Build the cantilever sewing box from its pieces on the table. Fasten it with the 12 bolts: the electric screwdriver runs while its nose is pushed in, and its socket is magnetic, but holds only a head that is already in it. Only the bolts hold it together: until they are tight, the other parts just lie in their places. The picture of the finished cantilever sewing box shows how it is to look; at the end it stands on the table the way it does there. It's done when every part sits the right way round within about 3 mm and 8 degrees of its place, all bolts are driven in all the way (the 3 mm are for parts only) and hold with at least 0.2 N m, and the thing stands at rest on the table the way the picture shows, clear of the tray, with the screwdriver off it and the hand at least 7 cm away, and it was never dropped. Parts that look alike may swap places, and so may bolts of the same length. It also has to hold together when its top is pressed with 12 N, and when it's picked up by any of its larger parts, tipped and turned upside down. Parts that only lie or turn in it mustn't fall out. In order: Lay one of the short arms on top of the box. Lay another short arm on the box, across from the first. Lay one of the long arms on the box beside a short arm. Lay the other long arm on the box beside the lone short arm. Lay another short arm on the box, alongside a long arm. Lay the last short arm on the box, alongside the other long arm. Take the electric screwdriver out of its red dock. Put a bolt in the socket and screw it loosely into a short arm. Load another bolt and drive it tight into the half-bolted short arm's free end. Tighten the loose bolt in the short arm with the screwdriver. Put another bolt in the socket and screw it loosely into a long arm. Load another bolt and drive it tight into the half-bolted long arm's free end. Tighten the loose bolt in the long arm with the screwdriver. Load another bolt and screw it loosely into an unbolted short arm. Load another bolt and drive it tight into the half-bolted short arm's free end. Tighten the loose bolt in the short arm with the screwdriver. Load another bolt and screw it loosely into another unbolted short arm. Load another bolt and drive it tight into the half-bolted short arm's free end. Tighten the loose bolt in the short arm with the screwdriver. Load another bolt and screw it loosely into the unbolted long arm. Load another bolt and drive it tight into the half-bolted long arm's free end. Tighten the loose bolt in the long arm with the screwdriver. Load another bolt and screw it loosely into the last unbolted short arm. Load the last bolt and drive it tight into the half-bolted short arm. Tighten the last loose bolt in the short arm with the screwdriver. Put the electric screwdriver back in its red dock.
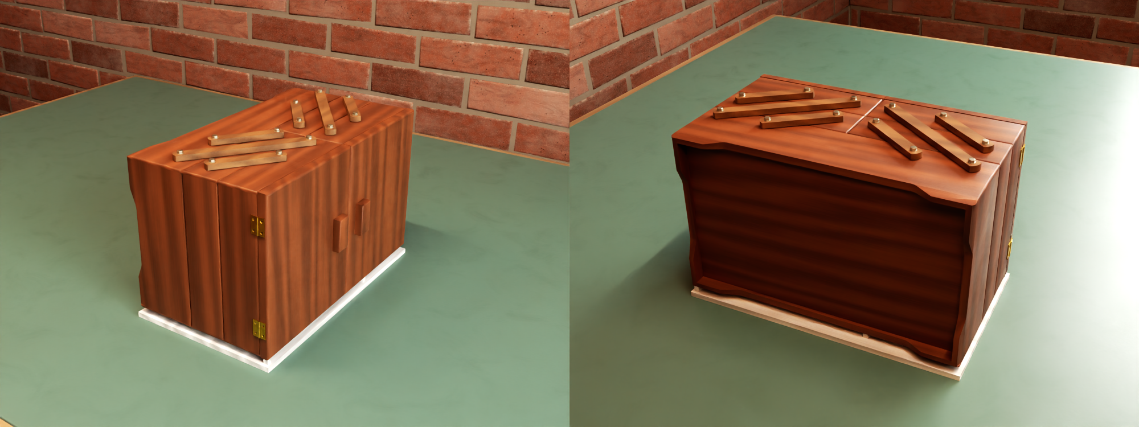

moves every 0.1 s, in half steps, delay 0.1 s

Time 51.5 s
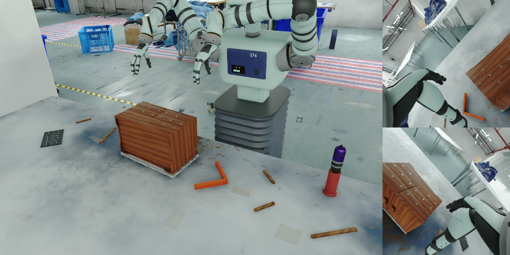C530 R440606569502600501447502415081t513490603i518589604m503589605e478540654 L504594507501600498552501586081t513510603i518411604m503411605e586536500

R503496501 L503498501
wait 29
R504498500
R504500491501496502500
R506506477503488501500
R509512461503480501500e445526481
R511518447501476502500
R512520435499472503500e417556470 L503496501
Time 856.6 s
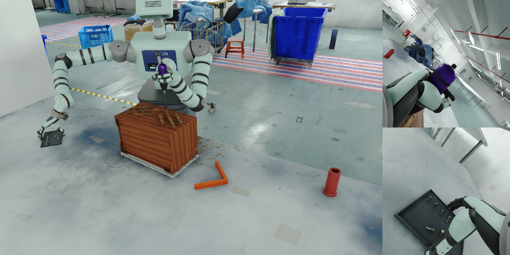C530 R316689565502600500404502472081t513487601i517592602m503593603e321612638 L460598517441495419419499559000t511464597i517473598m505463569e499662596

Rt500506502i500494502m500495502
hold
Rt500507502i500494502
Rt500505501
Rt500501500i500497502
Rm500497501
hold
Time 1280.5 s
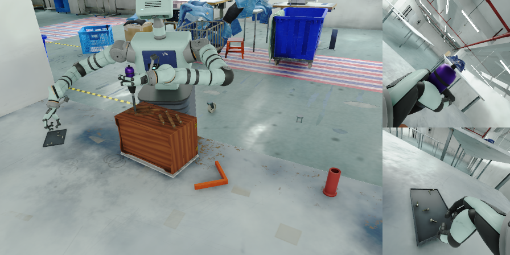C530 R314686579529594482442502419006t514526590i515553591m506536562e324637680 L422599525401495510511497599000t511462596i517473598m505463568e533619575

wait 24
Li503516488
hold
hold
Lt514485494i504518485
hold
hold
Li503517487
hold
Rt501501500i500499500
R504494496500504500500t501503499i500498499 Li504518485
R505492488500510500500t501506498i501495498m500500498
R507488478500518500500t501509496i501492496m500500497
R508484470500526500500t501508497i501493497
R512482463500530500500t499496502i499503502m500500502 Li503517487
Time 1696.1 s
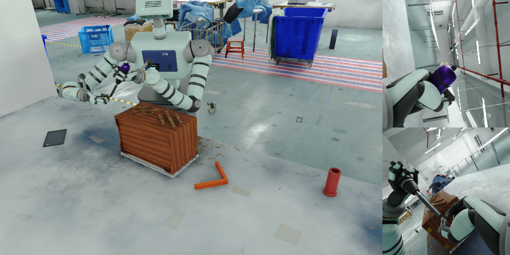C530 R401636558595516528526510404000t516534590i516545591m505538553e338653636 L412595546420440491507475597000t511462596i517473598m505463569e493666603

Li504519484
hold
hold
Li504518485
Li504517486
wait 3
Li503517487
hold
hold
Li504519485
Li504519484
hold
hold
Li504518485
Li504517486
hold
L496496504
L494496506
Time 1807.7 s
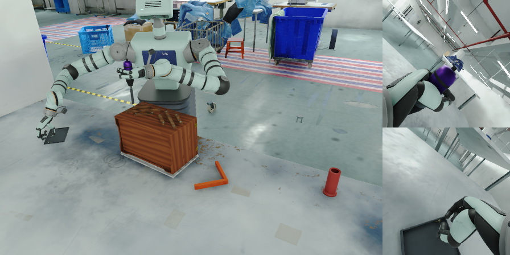C530 R315686556512599492431503428005t515527590i515551591m506537562e322631651 L417597542401493510511496599000t511462597i517473598m505463569e529631577

hold
hold
Li504518486
hold
hold
Li504519484
hold
hold
Li504518486
hold
hold
Li504519484
hold
hold
Li504518486
hold
hold
Li504519484
hold
hold
Li504518486
hold
hold
Li504519484
hold
hold
Li504518486
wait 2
Li504519484
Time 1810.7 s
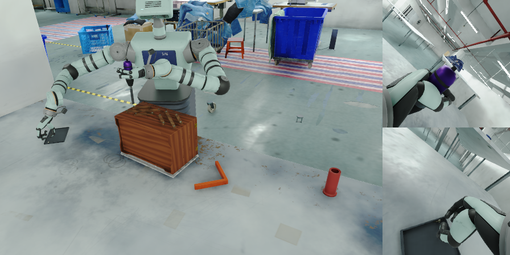C530 R315686556512599492431503428005t515527590i515551591m506537562e322631651 L417597542401493510511496599000t511462597i517473598m505463569e529631577

hold
hold
Li504518486
hold
hold
Li504519484
hold
hold
Li504518486
hold
hold
Li504519484
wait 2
Li504518486
R502496502498496500500t500499500i500501500
R502496502498488498500
R502498502498478494500 Li504519484
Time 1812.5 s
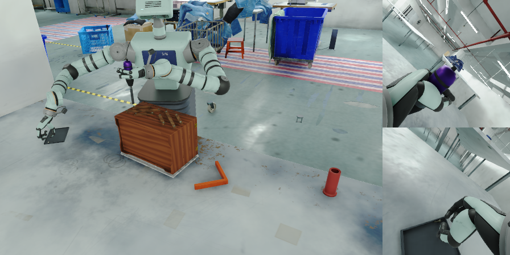C530 R315686556512599492433502426005t515527590i515552591m506537562e321631651 L417597542401493510511496599000t511462597i517473598m505463569e529631577

R502498500496470492500i500501500
R500498500496466492500
R500496500495464490500 Li504518486
R502496500495464490500
R502496500496464492500
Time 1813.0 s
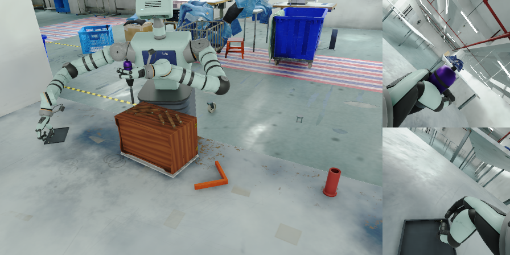C530 R315687555523597494458504409007t515526590i515553591m506537562e321629652 L417597542401493510511496599000t511462597i517473598m505463569e529631577

R500498500496464492500 Li504519484
R500500500496466492500
R502502500496472492500
R504508502498484496500 Li504518486
R504512502
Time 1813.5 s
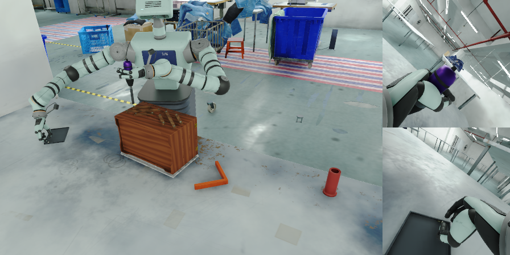C530 R315688555531595498487502401007t515526590i515553591m506537562e323635649 L417598542401493510511496599000t511462597i517474597m505463569e529631577

R502508502500498500500
R502502504 Li504519484
hold
hold
Li504518486
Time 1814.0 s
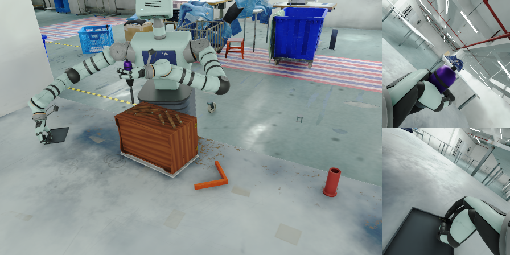C530 R315690555531595499489502401007t515526590i515553591m506537562e324636648 L417597542401493510511496599000t511462597i517473598m505463569e529631577

R502496502
hold
Li504519484
hold
hold
Li504518486
hold
hold
Li504519484
hold
hold
Li504518486
hold
hold
Li504519484
hold
hold
Li504518486
hold
hold
Li504519484
hold
hold
Li504518486
hold
hold
Li504519484
hold
hold
Li504518486
hold
hold
Li504519484
hold
hold
R502496502 Li504518486
R502498502
hold
Li504519484
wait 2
Li504518486
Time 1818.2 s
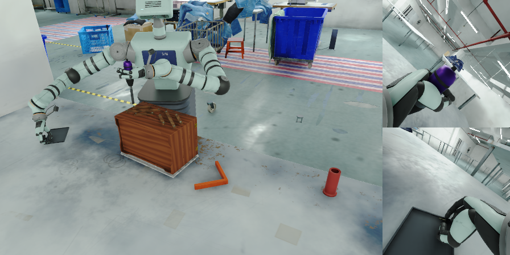C530 R315690555531595499489502401007t514526590i515553591m506537562e324636648 L417597542401493510511496599000t511462597i517473598m505463569e529631577

hold
hold
Ri499500501 Li504519484
hold
hold
Li504518486
hold
hold
Li504519484
hold
hold
Li504518486
hold
hold
Li504519484
hold
Ri499501500
Li504518486
hold
hold
Li504519484
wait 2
Li504518486
Ri499501501
hold
Li504519484
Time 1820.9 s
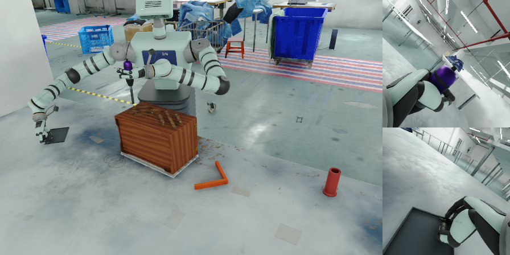C530 R315690555531595499489502401007t515526590i515553592m506537562e324636648 L417597542401493510511496599000t511462597i517474597m505463569e529631577

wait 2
Li504518486
hold
R502496504500504500500
R502496506500512500500i500500501 Li504519484
R502498508500522500500
R503498512500530500500
R505500514500534500500 Li504518486
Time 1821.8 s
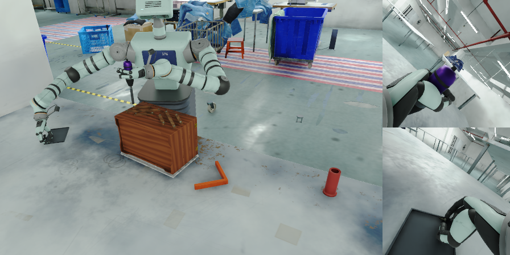C530 R315690556531595495476502403007t515526590i515553592m506537562e322633652 L417597542401493510511496599000t511462597i517474597m505463569e529631577

R507502512500536500500
R507500510500536500500
R509500512500536500500 Li504519484
R511498511500536500500
R511498509500534500500
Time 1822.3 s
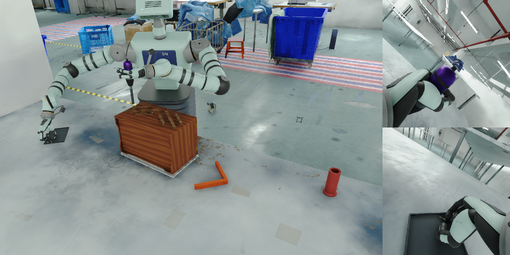C530 R317691558527595485445502416007t515526590i515553592m506537562e321630657 L417598542401493510511496599000t511462597i517473598m505463569e529631577

R508494508500526500500 Li504518486
R504494506500516500500i500499500
R502488504500510502500t500501500i500497499
R502478504502506504500t501505499i501494497m500499499 Li504519484
R498474506506510506500t501509497i502490495m500500497
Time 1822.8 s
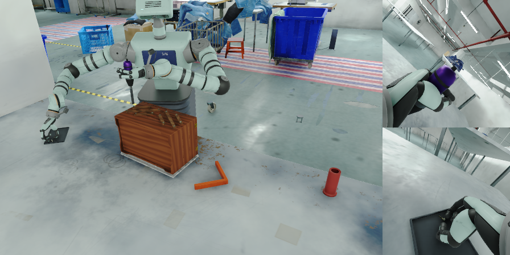C530 R318690559523595480431502428006t515526590i515551592m506537562e321631658 L417597542401493510511496599000t511462596i517473598m505463569e529631577

R494478508515518511500t500500501i500501500m500500501
R492484508517520515500 Li504518486
R492488508513518513500m500500502
R494492508508512508500
R498494504504506504500 Li504519484
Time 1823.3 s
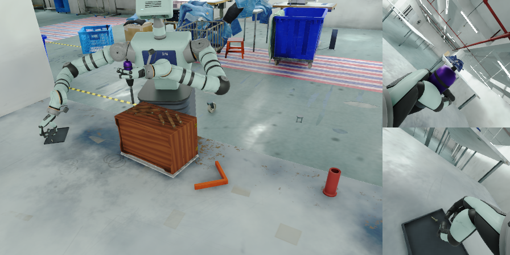C530 R315686561511599489420502440004t515528591i515551591m506537562e321630654 L417598542401493510511496599000t511462597i517473598m505463569e529631577

hold
hold
Li504518486
hold
hold
Li504519484
hold
hold
Li504518486
hold
hold
Li504519484
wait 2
Li504518486
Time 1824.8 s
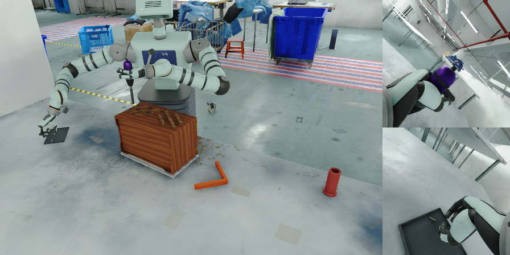C530 R315686561510599490419502441004t515527591i515551591m506537562e321630654 L417597542401493510511496599000t511462597i517473597m505463569e529631577

hold
hold
Li504519484
hold
hold
Li504518486
hold
hold
Li504519484
hold
hold
Li504518486
hold
hold
Li504519484
hold
hold
Li504518486
hold
hold
Li504519484
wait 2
Re506514498 Li504518486
Re514544501
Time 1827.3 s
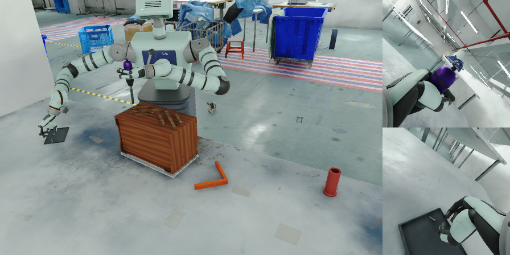C530 R315686561510599490419502441004t515527591i515551591m506537562e321631654 L417597542401493510511496599000t511462597i517474597m505463569e529631577

R504496502e526568503
Re534578500 Li504519484
Re540578496
Re545578490
R500496502e541558488 Li504518486
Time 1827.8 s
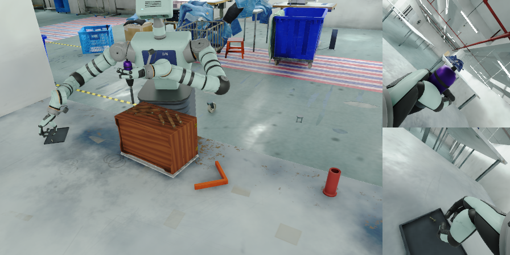C530 R315686561510599490420502441004t515527591i515551591m506537562e330650654 L417598542401493510511496599000t511462597i517474597m505463569e529631577

hold
hold
Li504519484
hold
R502496502
Li504518486
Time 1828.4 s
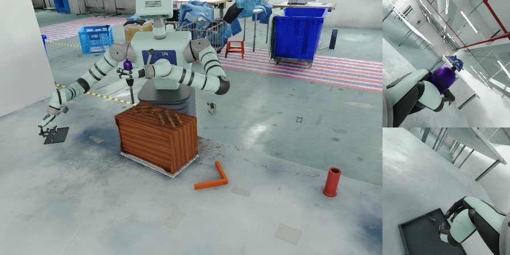C530 R315686561510599490419502441004t515527591i515551591m506537562e333653654 L417597542401493510511496599000t511462597i517473598m505463569e529631577

hold
hold
Li504519484
hold
hold
Li504518486
hold
hold
Li504519484
hold
hold
Li504518486
hold
hold
Li504519484
hold
hold
Li504518486
hold
hold
Li504519484
hold
hold
Li504518486
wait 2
R508500498500498500500 Li504519484
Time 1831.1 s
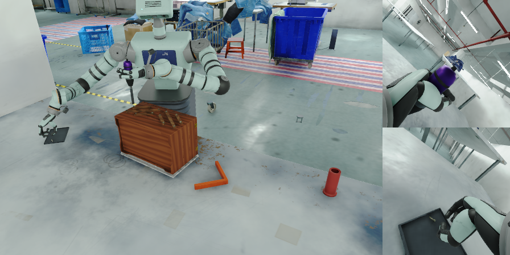C530 R315686561510599490419502441004t515527591i515551591m506537562e333653654 L417597542401493510511496599000t511462597i517473598m505463569e529631577

R511504489
R513508487500496500500
R513512487 Li504518486
R510512493
R504510500
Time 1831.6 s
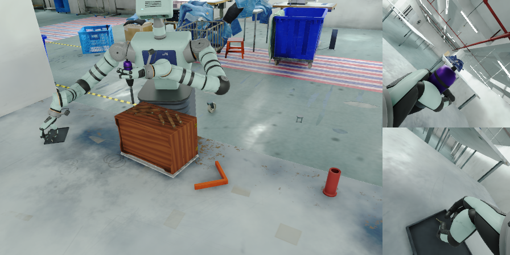C530 R317689558510599490421502439004t515527591i515551591m506537562e334655651 L417598542401493510511496599000t511462597i517473598m505463569e529631577

R502508502 Li504519484
R502506502
R502502502
Li504518486
hold
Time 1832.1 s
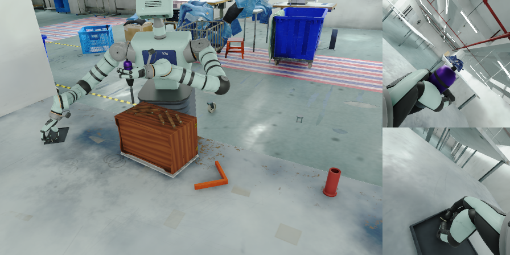C530 R318691558510599490421502439004t515528590i515551591m506537562e335655651 L418597542401493510511496599000t511462597i517473598m505463569e529631577

Rt500501500
Rt500503499i500497499m500500499 Li504519484
Rt501506498i501495498m500500497
hold
Rm500500497 Li504518486
Rt500503500i500498500m500500497
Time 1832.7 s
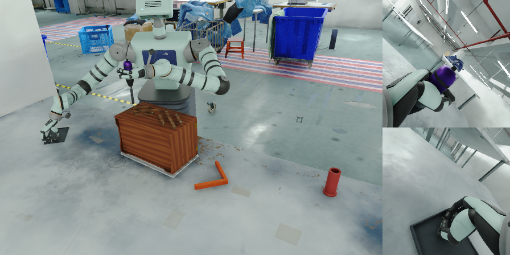C530 R318692558510599490421502439000t515533588i516547589m506537559e335656651 L417598542401493510511496599000t511462597i517473597m505463569e529631577

Rt500502500
Rm500500497 Li504519484
Rt500501500
Ri500499500m500500498
Li504518486
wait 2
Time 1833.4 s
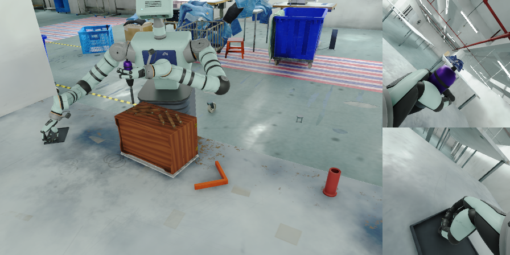C530 R318692558510599490421502439000t515534589i516546590m506537556e335656651 L417597542401493510511496599000t511462597i517473597m505463569e529631577

Rm500500501 Li504519484
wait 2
R502496502500496500500 Li504518486
R502496502500490500500
R502496504500482500500i500498500
R500496506500470500500 Li504519484
R498496506500464500500t500502500
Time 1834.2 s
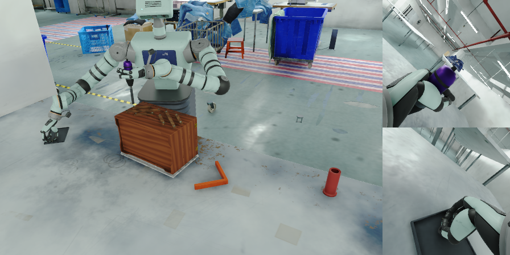C530 R317691558512599492431502428000t515534589i516546590m506537556e333653654 L417597542401493510511496599000t511462597i517473598m505463569e529631577

R500496506500464500500
R500496506498464500500 Li504518486
R498496506498462500500
R498496508500462500500i500498499
R498498508500464500500 Li504519484
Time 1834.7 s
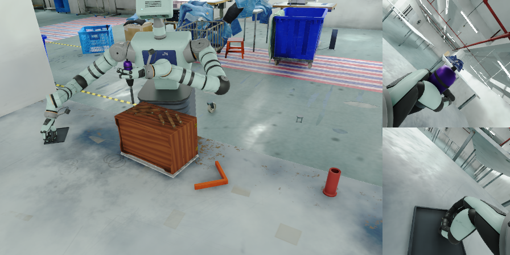C530 R317691560513599496460502408000t515534589i516546591m506537556e329648657 L417597542401493510511496599000t511462596i517473598m505463569e529631577

R500498506500464500500
R500498506500462500500
R500498508500462498500 Li504518486
R500498508500464500500t500502499
R500498508500464500500
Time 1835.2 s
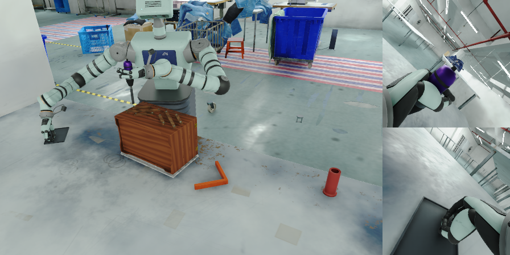C530 R316691561514599501495502400000t515534589i516546590m506537556e327646656 L417597542401493510511496599000t511462597i517473598m505463569e529631577

R500498508500462500500 Li504519484
R500498506500462500500
R502498506500464500500i501497499
R502496506500464500500t500503499m500500499 Li504518486
R500496506500462500500
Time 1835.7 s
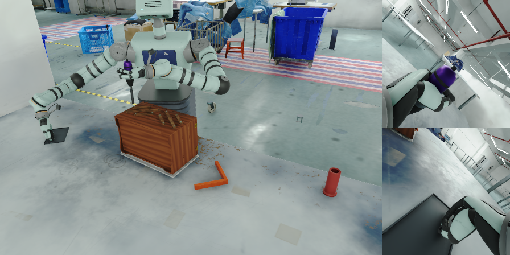C530 R316691563513599505530501404000t515534589i516545590m506537556e328645650 L417597542401493510511496599000t511462597i517473597m505463569e529631577

R500496508502462502500i500496498m500501498
R502498508502464502500t500504498 Li504519484
R502496508500464500500m500501498
R500496508500462500500
R500496506500462500500 Li504518486
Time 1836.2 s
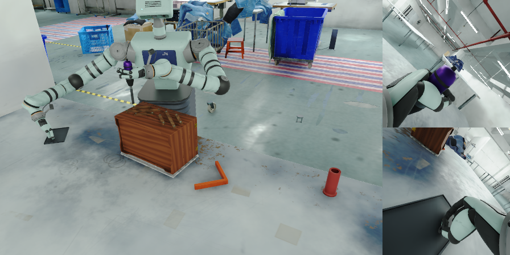C530 R315691564510599510562501421000t515534589i516545590m506538553e329643640 L417597542401493510511496599000t511462597i517474597m505463569e529631577

R502496506500464500500
R502496506500474502500t500502499i500498499
R502496504502486502500t500499500i500501500 Li504519484
R502496504502494500500
R502496504500498500500t500498500i500502500
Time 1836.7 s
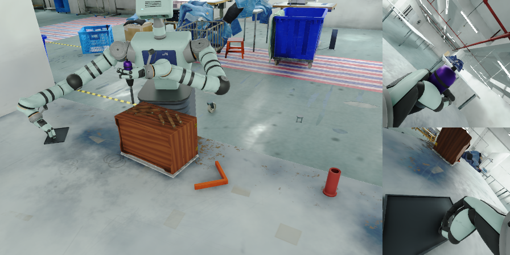C530 R315691565508599512577502436000t515534589i516546590m506538553e331640633 L417597542401493510511496599000t511462597i517473597m505463569e529631577

R504496502t500497500i500503500 Li504518486
R504494498t500495500i499504500
R506494494t500494501i499505501m500499504
R507496490m500498506 Li504519484
R511496489500498500500m500498506
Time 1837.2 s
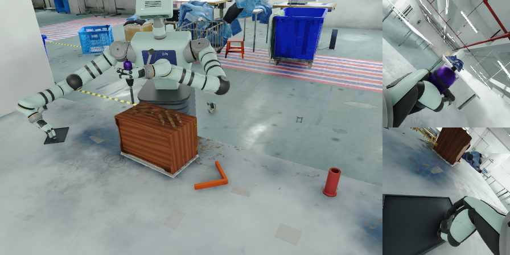C530 R315691563508599512577501436004t515528590i515551591m506537556e332640631 L417597542401493510511496599000t511462597i517473598m505463569e529631577

R516496491t500498501m499500505
R518496495500498502500i500501500m499500504 Li504518486
R518496497
R520496499500498500500t500499500m500500502
R520496501 Li504519484
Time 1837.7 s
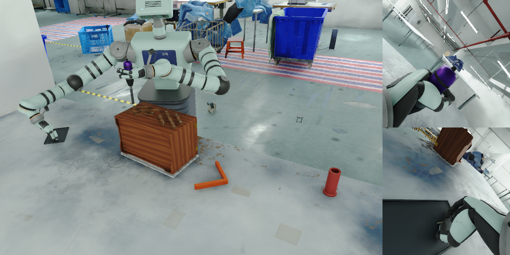C530 R319691561507599512578502438006t515526590i515553591m505536562e333641631 L417597542401493510511496599000t511462596i517473598m505463569e529631577

R520496503498498500500
R518496505498498500500
R516496507500498498500 Li504518486
R517496509500498498500
R515496511500498500500
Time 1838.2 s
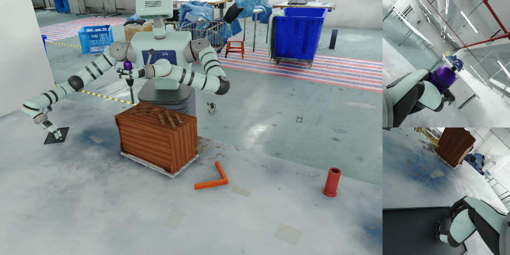C530 R324691562507599512579501439006t515526590i515553591m505536562e332643634 L417597542401493510511496599000t511462597i517473598m505463569e529631577

R511496511500498500500 Li504519484
R508496508
R506496506t500501500i500499500
R504490506 Li504518486
R504482504500502500500t500504499i500497499m500500498
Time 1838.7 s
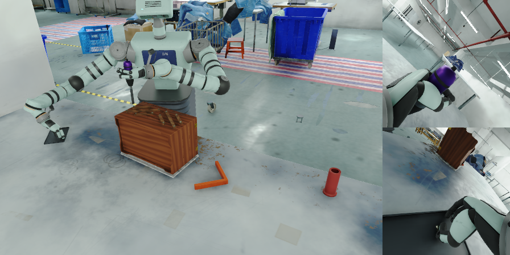C530 R325691563507599512580502440006t515526590i515552591m505536562e331643637 L417597542401493510511496599000t511462597i517473597m505463569e529631577

R500480504500512498500t500505498i501495498m500500497
R496484506502526496500t500505498 Li504519484
R504500502500492502500m500500497
Rt500503499i500498499m500500497
Rt500502500i500498500 Li504518486
